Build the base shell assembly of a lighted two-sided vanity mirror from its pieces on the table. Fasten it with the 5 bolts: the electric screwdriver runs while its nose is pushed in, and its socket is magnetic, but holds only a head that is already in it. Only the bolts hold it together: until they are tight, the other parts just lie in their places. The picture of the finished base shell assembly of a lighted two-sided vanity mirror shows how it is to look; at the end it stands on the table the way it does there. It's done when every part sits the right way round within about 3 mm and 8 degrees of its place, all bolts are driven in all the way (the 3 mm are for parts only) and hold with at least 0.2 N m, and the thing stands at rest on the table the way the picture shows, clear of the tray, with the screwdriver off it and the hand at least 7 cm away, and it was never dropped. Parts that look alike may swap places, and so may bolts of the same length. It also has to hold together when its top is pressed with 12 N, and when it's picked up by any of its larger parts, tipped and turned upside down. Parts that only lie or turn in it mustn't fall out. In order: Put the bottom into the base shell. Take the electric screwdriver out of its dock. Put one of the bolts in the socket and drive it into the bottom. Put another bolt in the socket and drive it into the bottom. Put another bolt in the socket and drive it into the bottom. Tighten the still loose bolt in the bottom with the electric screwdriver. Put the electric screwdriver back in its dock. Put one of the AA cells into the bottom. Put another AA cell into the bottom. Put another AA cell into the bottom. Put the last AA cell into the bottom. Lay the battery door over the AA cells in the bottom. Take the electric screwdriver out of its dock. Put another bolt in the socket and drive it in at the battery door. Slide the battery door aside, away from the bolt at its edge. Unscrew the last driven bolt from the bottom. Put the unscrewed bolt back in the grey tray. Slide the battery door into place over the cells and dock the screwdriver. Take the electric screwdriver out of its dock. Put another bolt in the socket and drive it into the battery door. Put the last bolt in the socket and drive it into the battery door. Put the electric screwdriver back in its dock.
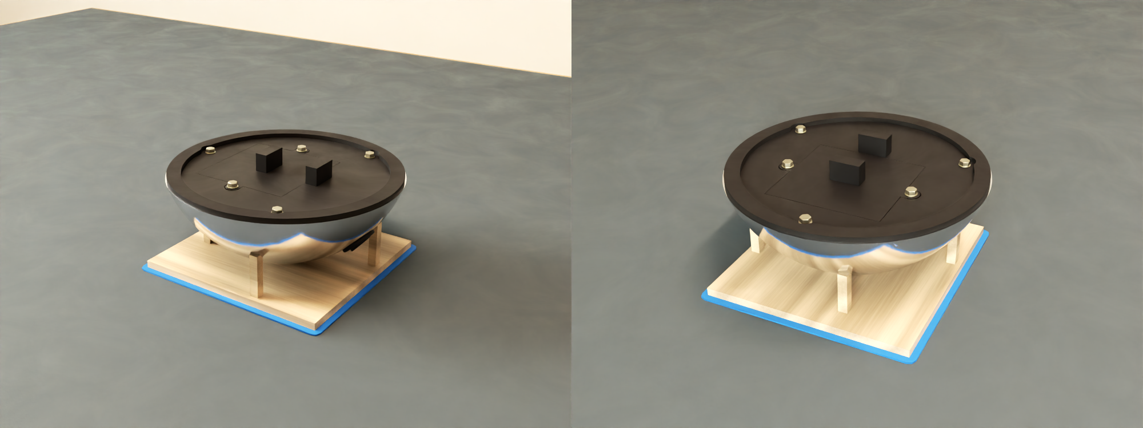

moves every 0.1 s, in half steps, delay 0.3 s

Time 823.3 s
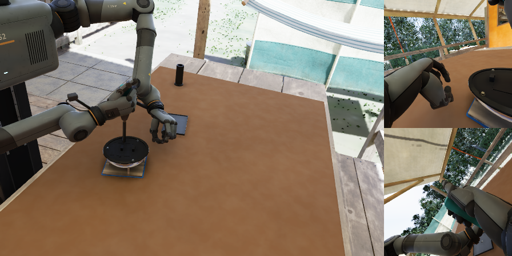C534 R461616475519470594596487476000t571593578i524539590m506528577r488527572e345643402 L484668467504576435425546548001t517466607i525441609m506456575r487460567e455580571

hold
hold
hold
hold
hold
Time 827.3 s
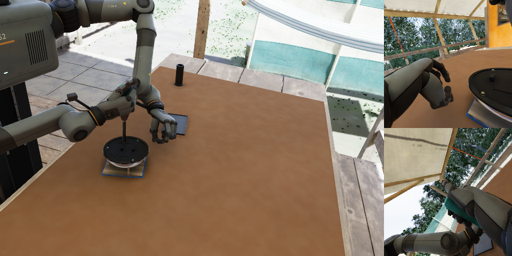C534 R461616475519471594596486476000t572593578i524539590m506528577r488527572e345643401 L484668467504576435425546548001t517466607i525441609m506456575r487460567e455580571

hold
hold
hold
hold
hold
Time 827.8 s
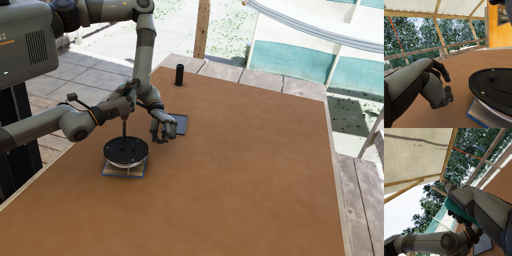C534 R461616475519471594596486476000t572593578i524539591m506528577r488527572e345643401 L484668467504576435425546548001t517466607i525441609m506456575r487460567e455580571

R499510496
hold
hold
R501512496
hold
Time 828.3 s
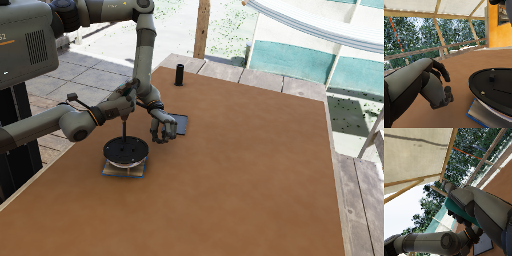C534 R461616475519471594596486476000t572593578i524539590m506528577r488527572e345643401 L484668467504576435425546548001t517466607i525441609m506456575r487460567e455580571

R502512495
hold
R502512495
hold
R503512497
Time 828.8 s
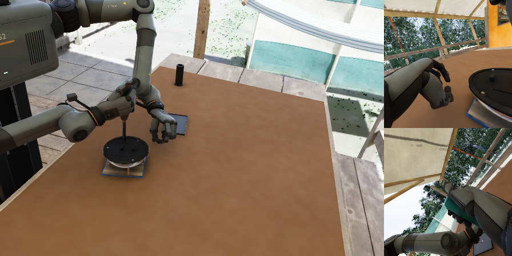C534 R461616475519470594596486476000t572593578i524539591m506528577r488527572e345643401 L484668467504576435425546548001t517466607i525441609m506456575r487460567e455580571

hold
R502512499
R502512499
hold
R502510499
